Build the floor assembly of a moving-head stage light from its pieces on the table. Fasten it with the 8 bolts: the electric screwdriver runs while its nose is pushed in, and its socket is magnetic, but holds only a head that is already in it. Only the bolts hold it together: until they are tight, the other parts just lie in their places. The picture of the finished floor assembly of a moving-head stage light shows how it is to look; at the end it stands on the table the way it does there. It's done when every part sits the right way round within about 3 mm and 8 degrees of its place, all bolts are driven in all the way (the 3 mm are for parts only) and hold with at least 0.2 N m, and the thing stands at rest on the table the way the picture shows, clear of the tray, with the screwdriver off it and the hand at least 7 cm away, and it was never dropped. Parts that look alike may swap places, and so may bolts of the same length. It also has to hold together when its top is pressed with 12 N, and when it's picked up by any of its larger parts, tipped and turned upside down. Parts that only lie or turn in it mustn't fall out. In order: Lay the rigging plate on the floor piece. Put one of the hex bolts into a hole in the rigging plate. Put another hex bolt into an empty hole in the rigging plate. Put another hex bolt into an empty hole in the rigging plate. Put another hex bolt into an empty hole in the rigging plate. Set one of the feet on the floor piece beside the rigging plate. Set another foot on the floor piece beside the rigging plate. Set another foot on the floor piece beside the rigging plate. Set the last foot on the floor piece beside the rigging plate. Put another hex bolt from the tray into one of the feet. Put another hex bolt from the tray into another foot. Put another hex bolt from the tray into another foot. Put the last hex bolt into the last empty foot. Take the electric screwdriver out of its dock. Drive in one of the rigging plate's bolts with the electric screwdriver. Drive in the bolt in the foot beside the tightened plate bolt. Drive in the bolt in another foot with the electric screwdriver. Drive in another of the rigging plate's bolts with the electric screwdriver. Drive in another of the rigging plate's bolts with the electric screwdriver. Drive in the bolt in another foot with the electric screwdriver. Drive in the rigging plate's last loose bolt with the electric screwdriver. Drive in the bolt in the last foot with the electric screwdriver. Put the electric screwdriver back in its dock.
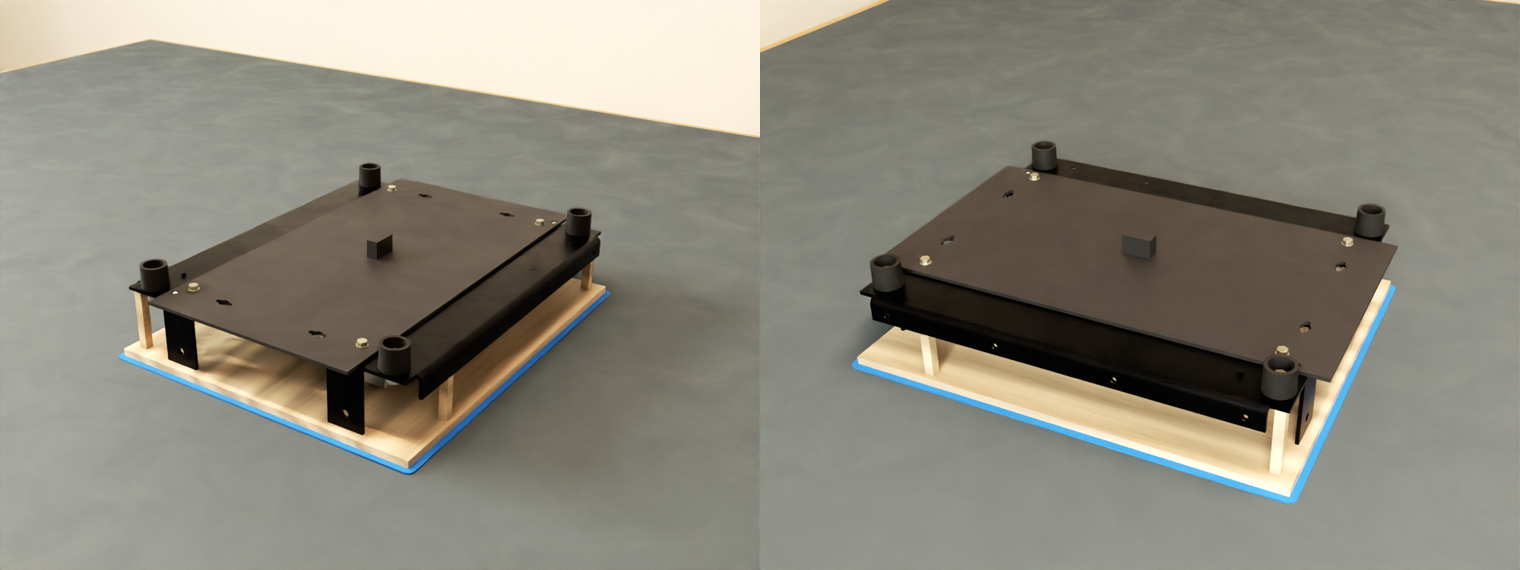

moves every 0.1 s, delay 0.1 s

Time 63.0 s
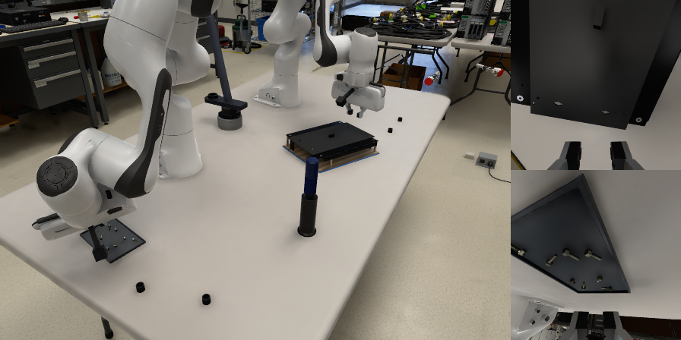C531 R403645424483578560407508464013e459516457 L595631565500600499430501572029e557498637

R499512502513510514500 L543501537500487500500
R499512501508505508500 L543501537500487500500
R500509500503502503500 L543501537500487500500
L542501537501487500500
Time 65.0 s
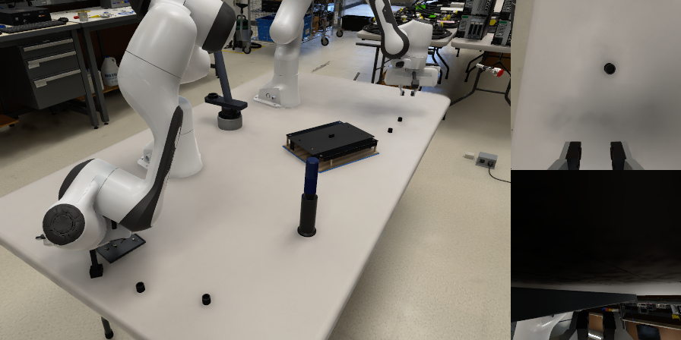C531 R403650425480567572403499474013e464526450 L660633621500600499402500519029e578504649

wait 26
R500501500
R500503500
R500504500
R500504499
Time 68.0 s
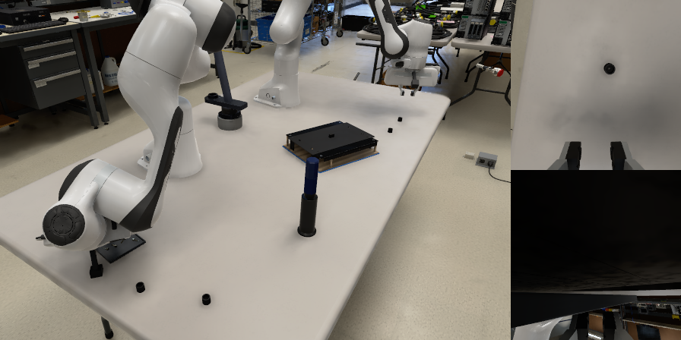C531 R403651425480567572403499474013e464527450 L660633621500600499402500519029e578504649

R500504499
R501503500
hold
hold
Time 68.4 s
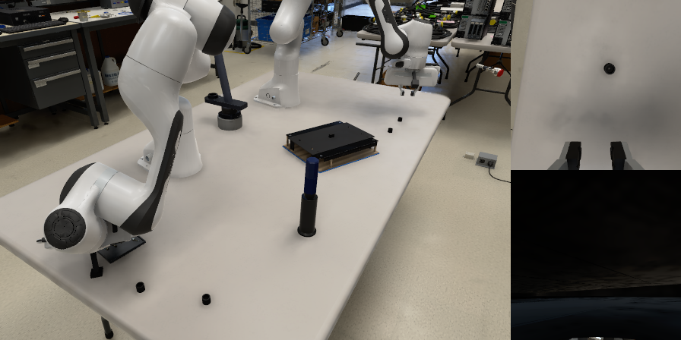C531 R403652425480567572403499474013e464528449 L660633621500600499402500519029e577504649

R500500500500500500487
hold
hold
hold
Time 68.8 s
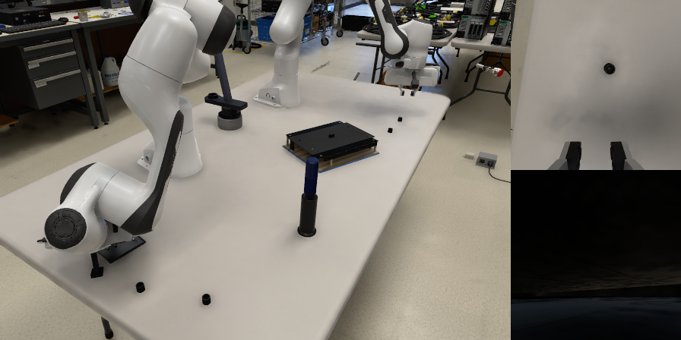C531 R403652425480567572403499474006e464528449 L660633621500600499402500519029e578504649

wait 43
R500495500
R500489500
R504482502500499499500
R509478505501499498500
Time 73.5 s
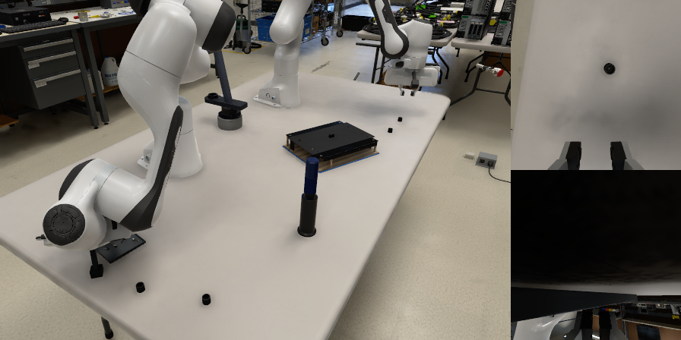C531 R404648425480567572403500474006e464524452 L660633621500600499402500519029e577504649

R519476510501497496500
R529476515501495493500
R539480520501492488500e498469532
R545485523501489484500
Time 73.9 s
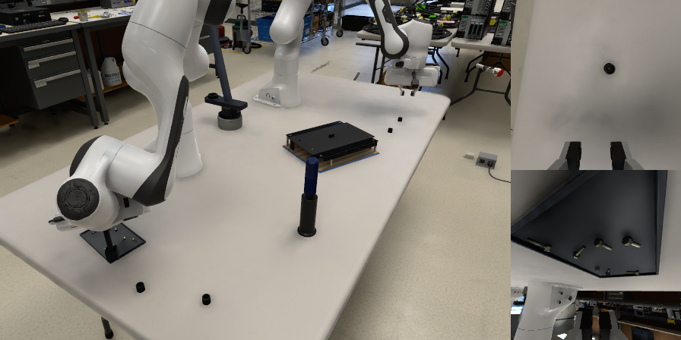C531 R415639431482569570406510467006e463512463 L660633621500600499402500519029e578504649

R548491526502487481500
R549494526501486480500
R548496526501485479500
R548497525500485479500
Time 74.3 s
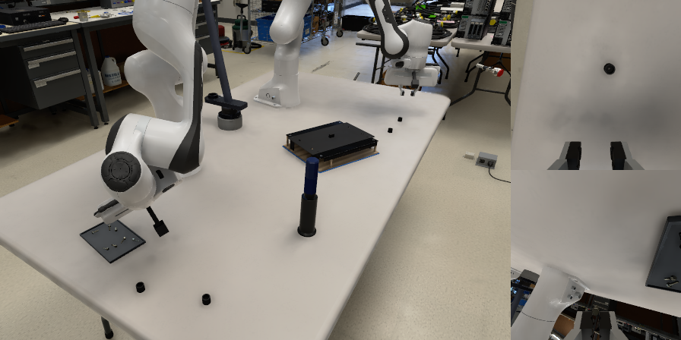C531 R435636441487572568422535449006e458502476 L660633621500600499402500519029e578504649

R548498525499485479500
R548498526499485479500
R548497526499485480500
R548497527499485480500
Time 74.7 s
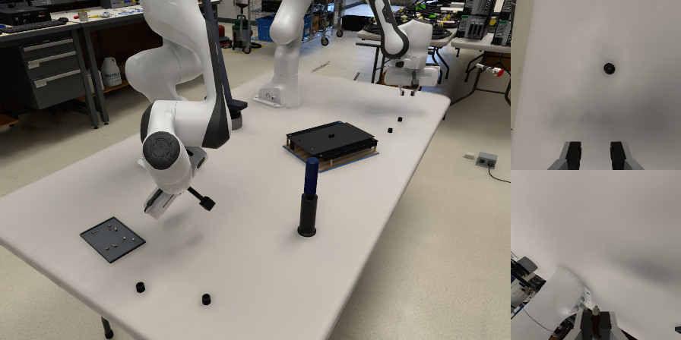C531 R455635452494575565449554433006e452496485 L660633621500600499402500519029e578504649

R548498527498484480500
R548498527497484480500
R548498527497484480500
R548498527497484480500
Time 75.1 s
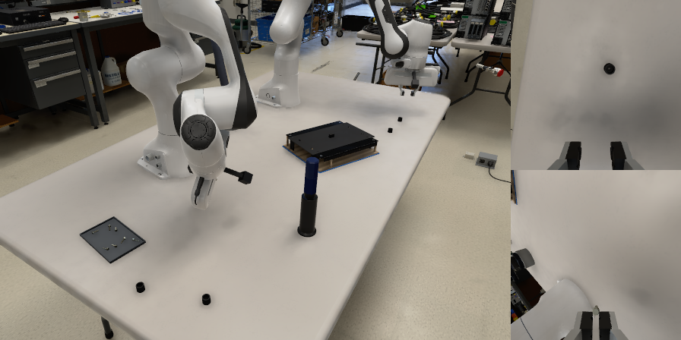C531 R475634464500579562483561423006e450494492 L660633621500600499402500519029e578504649

R547498527497484480500
R547499528496484481500
R547499528496484481500
R548499529496483481500
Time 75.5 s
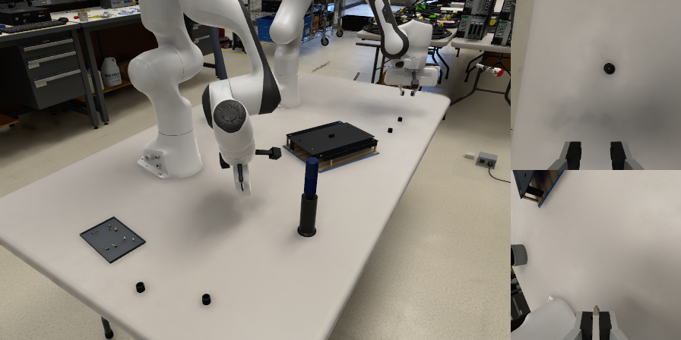C531 R495634475507581558519556420006e452493498 L660633621500600499402500519029e577504649

R548499529495483481500
R549500530494483481500
R547500530494483482500
R545499530494483482500
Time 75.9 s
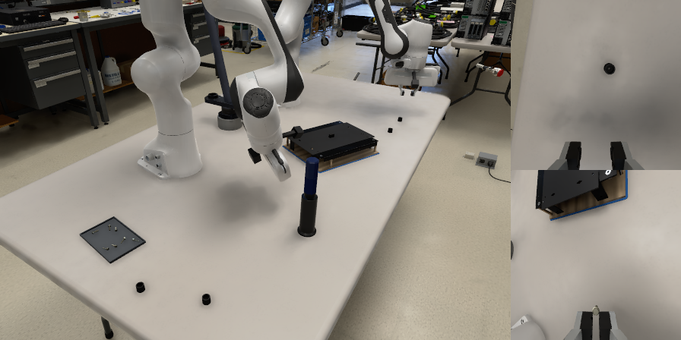C531 R515633487514583554552541425006e457493502 L660633621500600499402500519029e577504649

R544499531494483482500
R544501532494483482500
R544501533493484484500
R543499534494485486500
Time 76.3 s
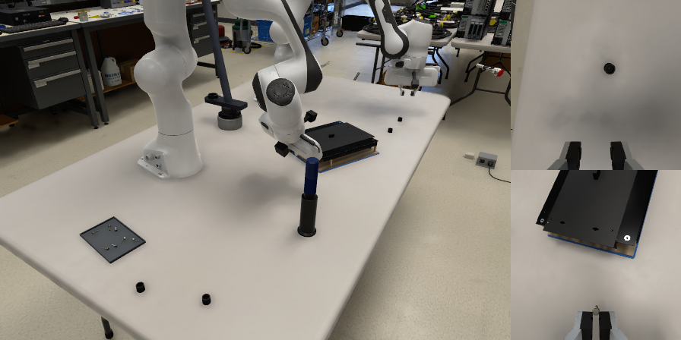C531 R533633500521583551577518439006e465495506 L660633621500600499402500519029e577504649

R539500531495489489500
R534504526497493492500
R526507519498496495500
R516509513
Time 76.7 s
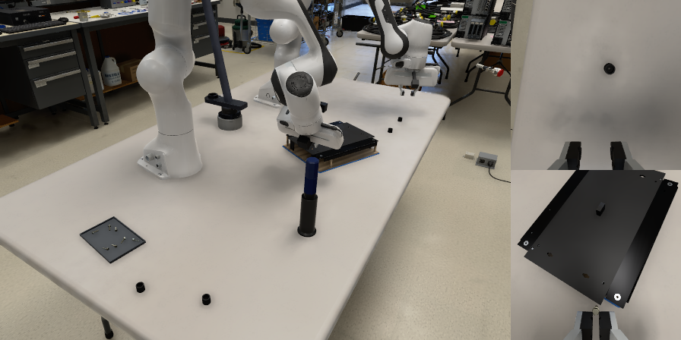C531 R547634511524584549586505449006e472498508 L660633621500600499402500519029e577504649

R508510508
R505511505500500499500
R503509502e510505503
R502507501
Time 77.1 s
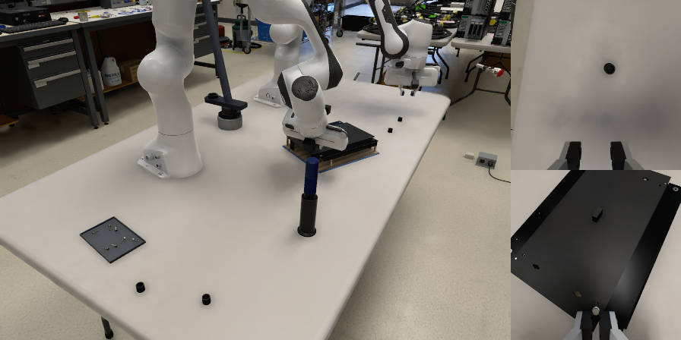C531 R550638514525583549586504449006e477500509 L660633621500600499402500519029e577504649

R501504500
hold
hold
hold
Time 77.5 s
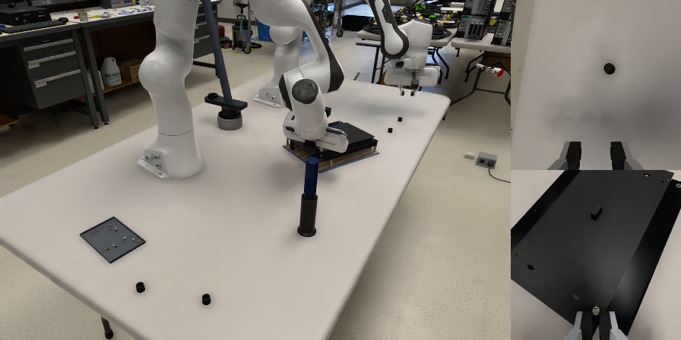C531 R550640514525583549586504449006e478501509 L660633621500600499402500519029e578504649

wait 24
R500501500
hold
R499502499
hold
R500502499
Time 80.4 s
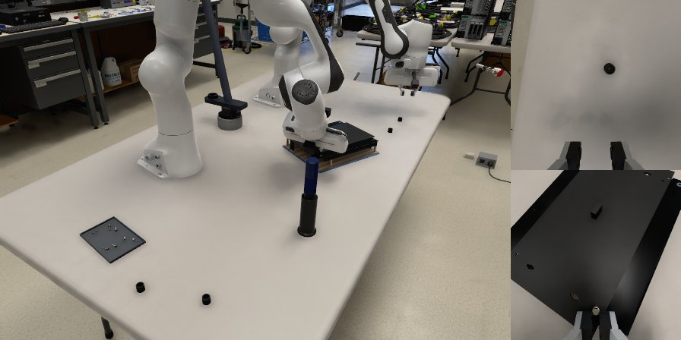C531 R550640514525583549586504449006e479501509 L660633621500600499402500519029e578504649

R500502500
hold
R500501501
hold
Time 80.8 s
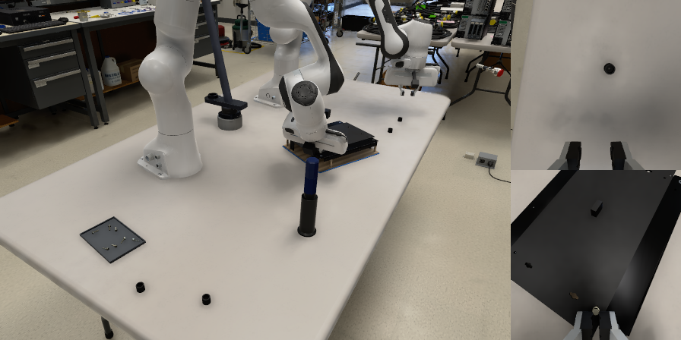C531 R550641514525583549586504449006e479502509 L660633621500600499402500519029e578504649

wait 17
R500500501500500500515
R500500501500500500507
hold
R500500500
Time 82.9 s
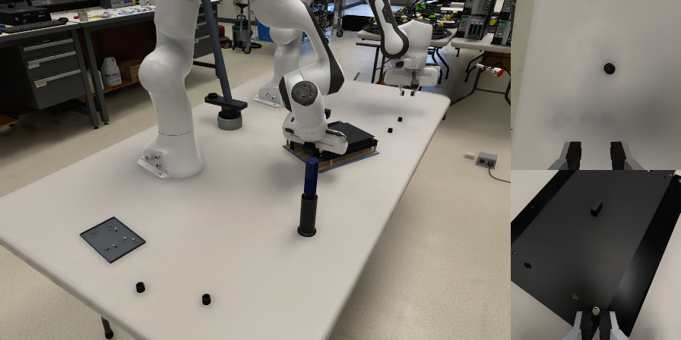C531 R550641514525583549586504449020e479502509 L660633621500600499402500519029e578504649

hold
hold
hold
hold
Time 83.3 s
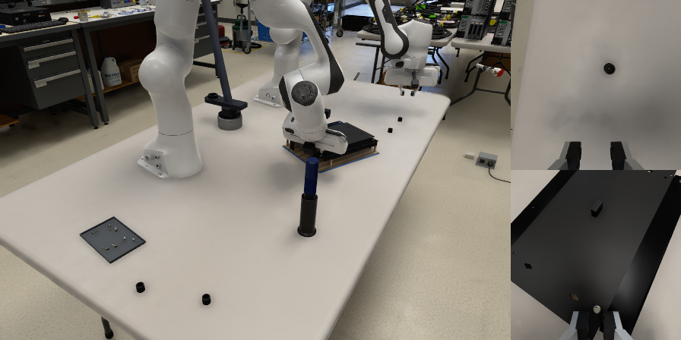C531 R550641514525583549586504449013e479502509 L660633621500600499402500519029e578504649

hold
hold
hold
hold
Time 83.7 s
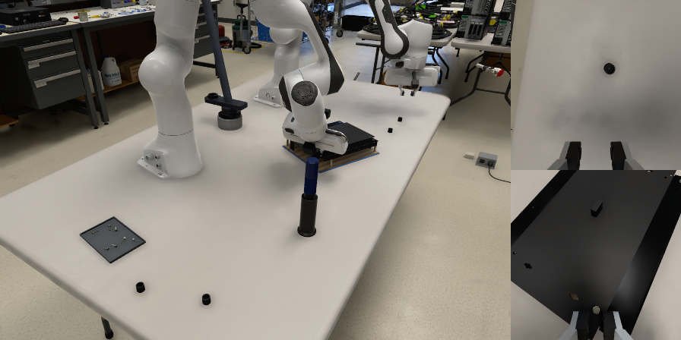C531 R550641514525583549586504449013e479502509 L660633621500600499402500519029e578504649

hold
hold
hold
hold
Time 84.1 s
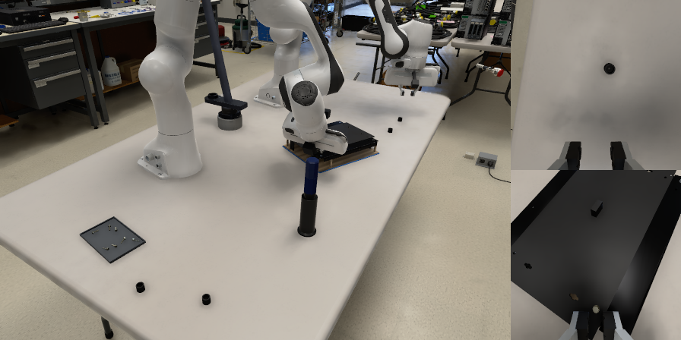C531 R550641514525583549586504449013e479502509 L660633621500600499402500519029e578504649

hold
hold
hold
hold
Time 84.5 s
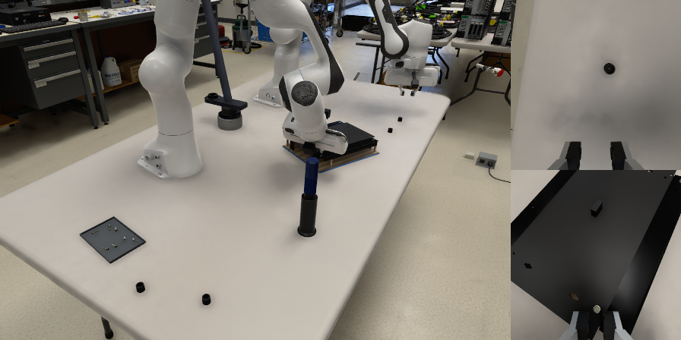C531 R550641514525583549586504449013e479502509 L660633621500600499402500519029e578504649

hold
hold
hold
hold
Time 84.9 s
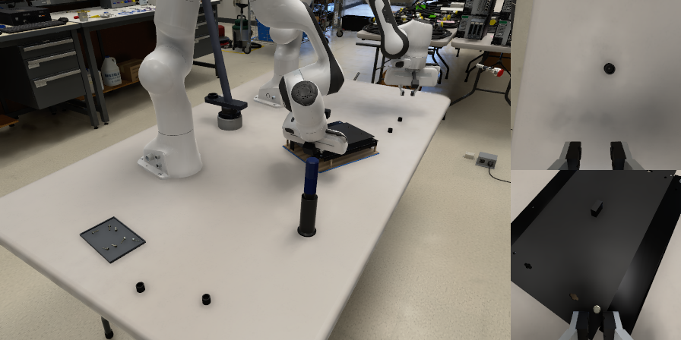C531 R550641514525583549586504449013e479502509 L660633621500600499402500519029e578504649

hold
hold
hold
hold
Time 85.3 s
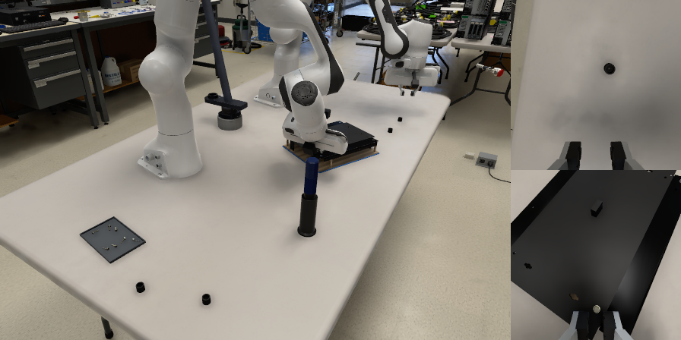C531 R550641514525583549586504449013e479502509 L660633621500600499402500519029e578504649

hold
hold
hold
hold
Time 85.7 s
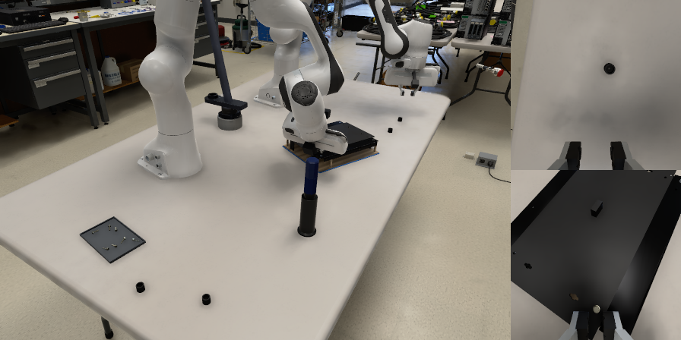C531 R550641514525583549586504449013e479502509 L660633621500600499402500519029e578504649

hold
hold
hold
hold
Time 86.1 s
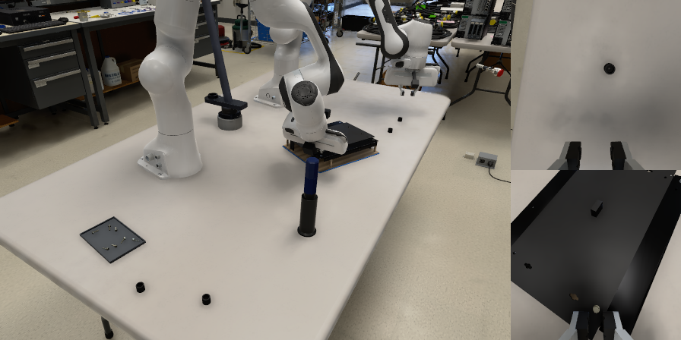C531 R550641514525583549586504449013e479502509 L660633621500600499402500519029e578504649

hold
hold
hold
hold
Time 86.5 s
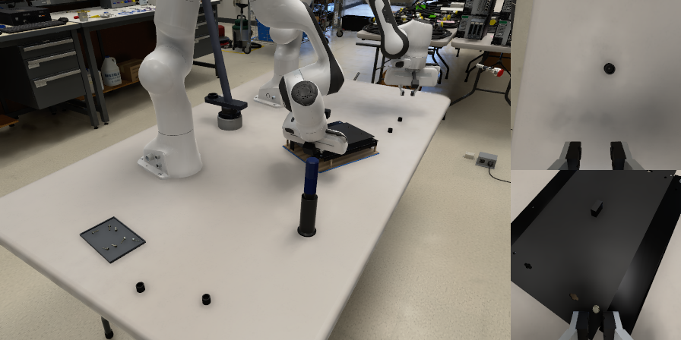C531 R550641514525583549586504449013e479502509 L660633621500600499402500519029e578504649

hold
hold
hold
hold
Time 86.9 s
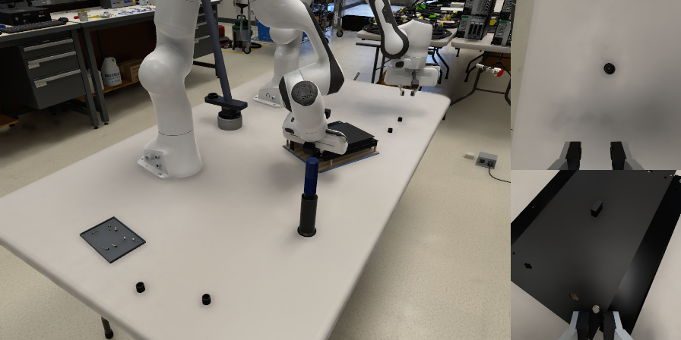C531 R550641514525583549586504449013e479502509 L660633621500600499402500519029e578504649

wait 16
Re500500493
hold
R500495499
R500489499
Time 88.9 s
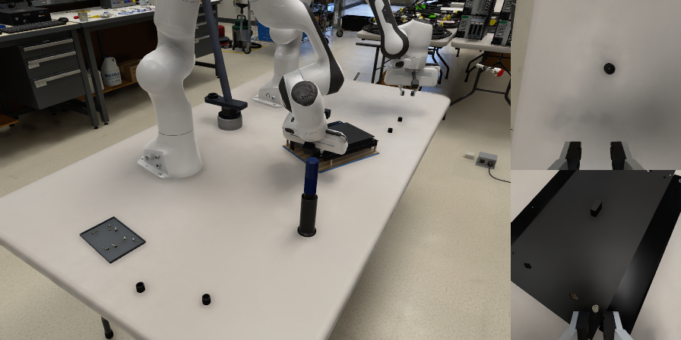C531 R550640514525583549586504449013e479501508 L660633621500600499402500519029e578504649

R495485494500500501500
R488486489500500502500
R479489481499499504500
R471495474498498506500
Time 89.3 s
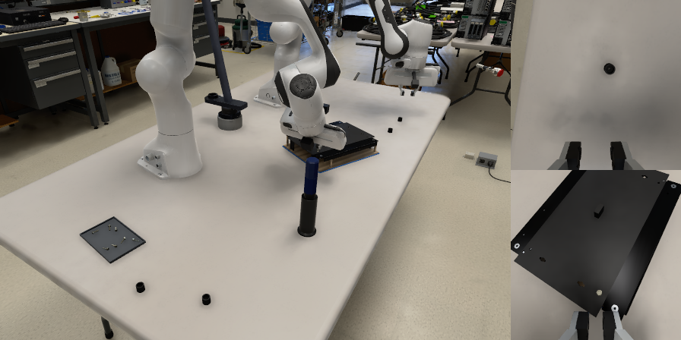C531 R545635509523584548586506449013e471498507 L660633621500600499402500519029e578504649

R464498467496497510500
R460500464495497514500
R459500464493496516500
R459502465492496516500
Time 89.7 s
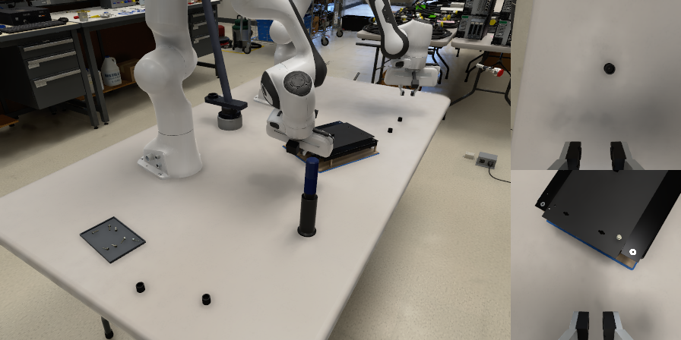C531 R529634495505590543586518452013e464495505 L660633621500600499402500519029e578504649

R458502465491496515500
R456503466491497514500
R455503467490497513500
R455503468489496513500
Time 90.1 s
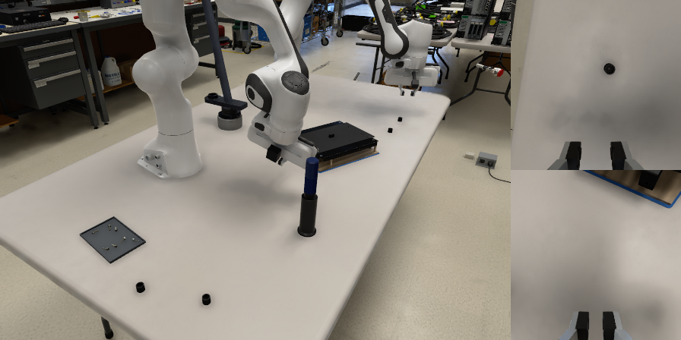C531 R510635481485594532583529453013e458493503 L660633621500600499402500519029e578504649

R455503467489496512500
R454503467488497511500
R453502467487497510500
R454502468487496508500
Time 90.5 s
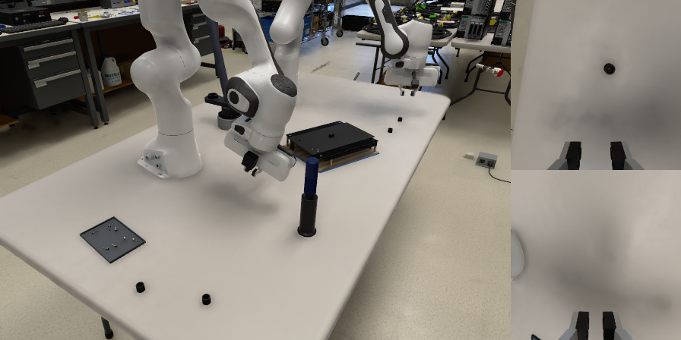C531 R491636468469594515581535452013e452492501 L660633621500600499402500519029e578504649

R455502468486496507500
R456502468486497507500
R456501469485497506500
R456501471485496505500
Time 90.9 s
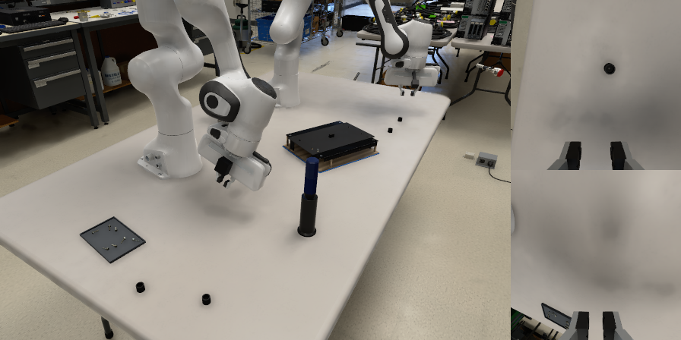C531 R472637455460591496580533449013e446492499 L660633621500600499402500519029e578504649

R457501472485496504500
R459501473485497503500
R461502474485497502500
R462502476485496502500
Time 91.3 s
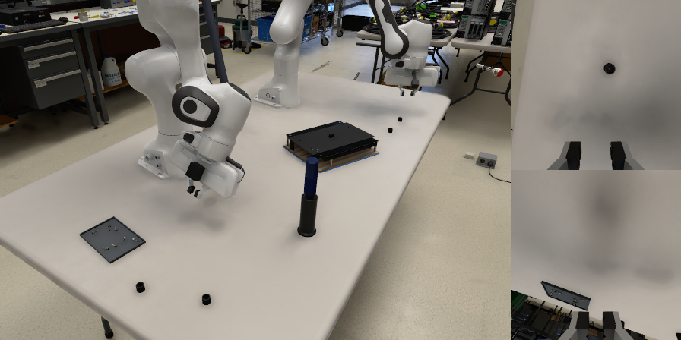C531 R455637443457587475581525447013e442492497 L660633621500600499402500519029e578504649

R463502476486496501500
R464501475486496500500
R462503477486494501500
R461505479486486503500
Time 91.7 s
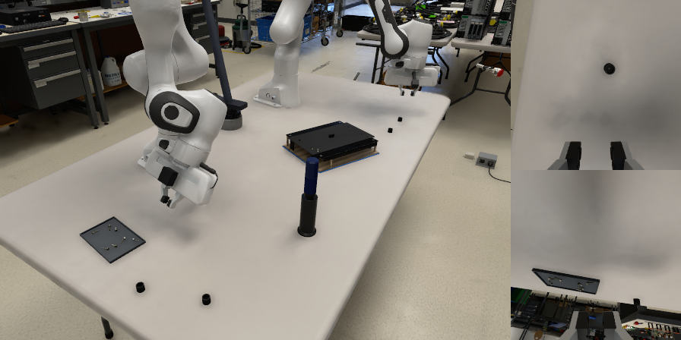C531 R440638433458579456582513445013e441493492 L660633621500600499402500519029e577504649

R461507480486493500500e501506479
R462506475486496499500
R465512479489496499500
R469517483492497500500
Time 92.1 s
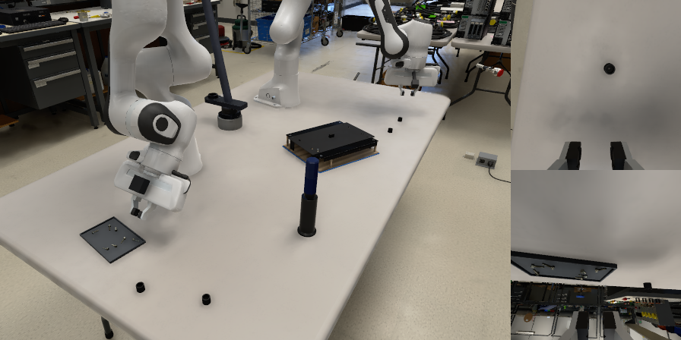C531 R424641424464570439587502451013e441496482 L660633621500600499402500519029e577504649

R479519488495498500500
R488518493
R496515496499500501500
R499513498
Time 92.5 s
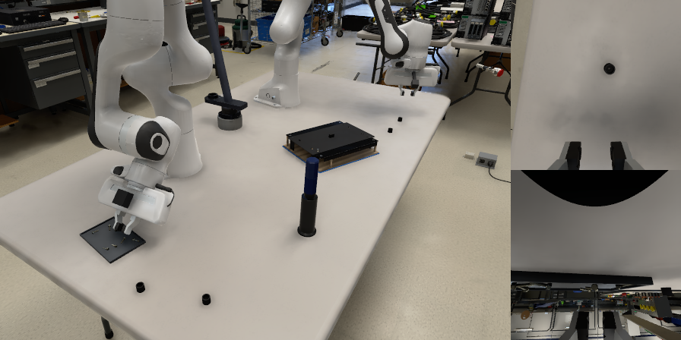C531 R417648421465567435588499452013e445502471 L660633621500600499402500519029e577504649

R500508500
hold
hold
hold
hold
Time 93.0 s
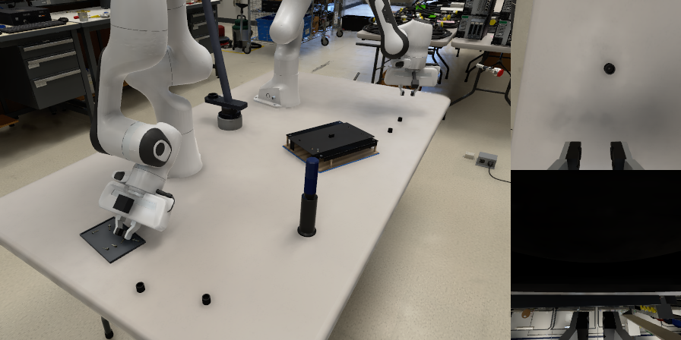C531 R417650421464567435588500452013e446504468 L660633621500600499402500519029e578504649

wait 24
R500502500
R500503500
R500504501
R500503501
R500503501
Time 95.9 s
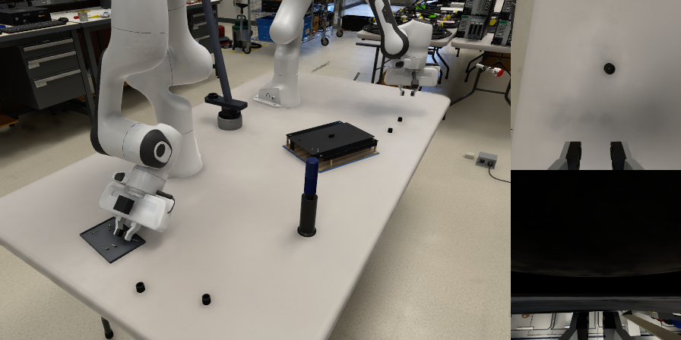C531 R417652421464567435588500452013e447505467 L660633621500600499402500519029e578504649

R501502500
hold
hold
R500500500500500500487
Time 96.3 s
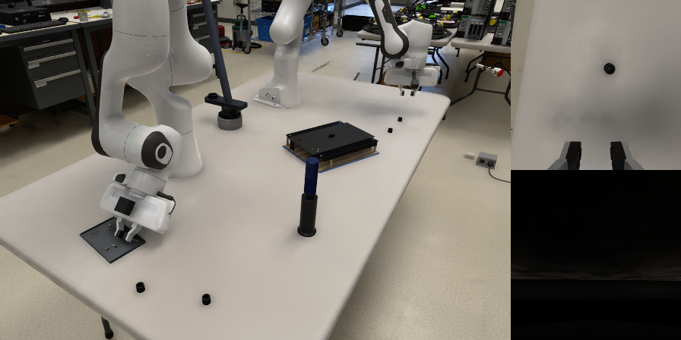C531 R417652421464567435588500452013e447505466 L660633621500600499402500519029e578504649

hold
hold
hold
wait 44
R500497499
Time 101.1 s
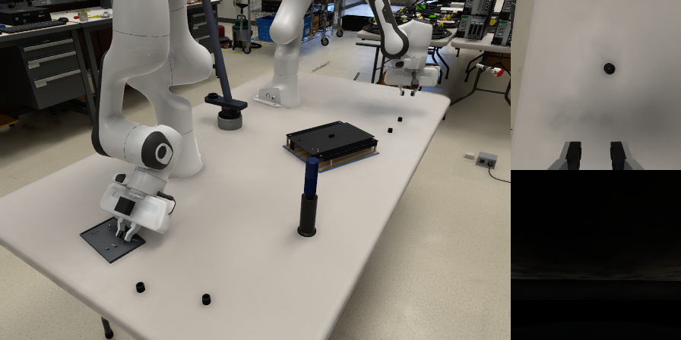C531 R417652421464567435588500452006e447505466 L660633621500600499402500519029e578504649

R500491499
R502484500
R508480501
R517478502502500500500
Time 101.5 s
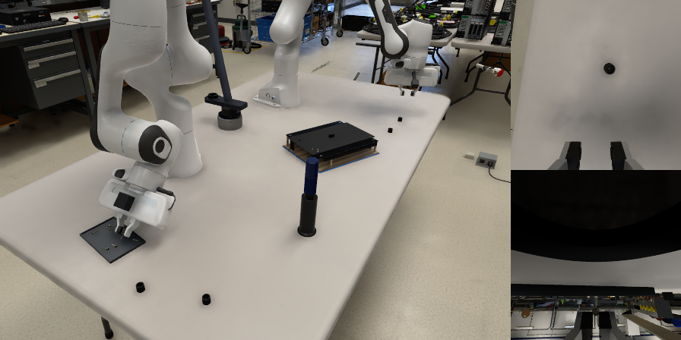C531 R419647421464567435588500452006e445501473 L660633621500600499402500519029e578504649

R530478503504500500500
R541480505506499499500
R548485508509499499500
R551490510511498499500
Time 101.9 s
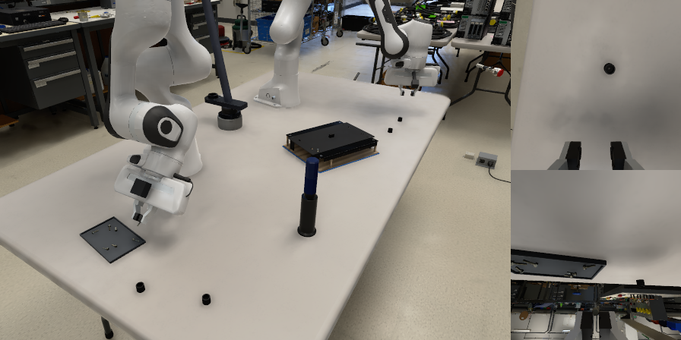C531 R434638423464572441588504452006e443495486 L660633621500600499402500519029e578504649

R554494513513498498500
R554497515514498498500
R553498516514498498500
R552498518514498497500
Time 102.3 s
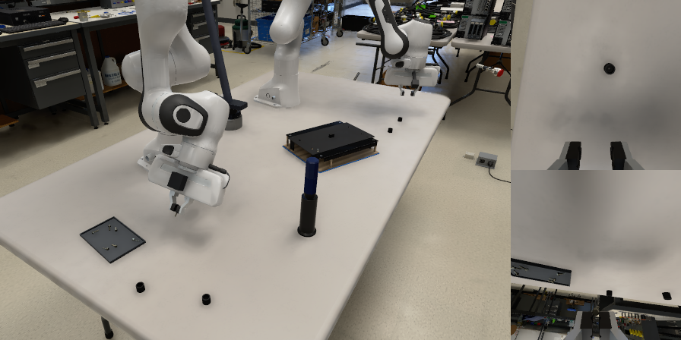C531 R456637429467583455589512456006e445493491 L660633621500600499402500519029e577504649

R551498520513498497500
R550498523513497497500
R548499526513497498500
R546499528514498498500
